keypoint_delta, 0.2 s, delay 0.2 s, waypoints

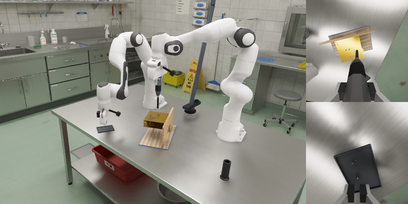R -308 806 1537, 1 100 1, 2 1 -100, 9. L 44 465 1426, 1 100 0, -47 1 -88, 33. Camera 858, 1 39 92, 100 -3 0

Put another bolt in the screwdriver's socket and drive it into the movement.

R500515499499499504499499495 L500499500516500529485500471
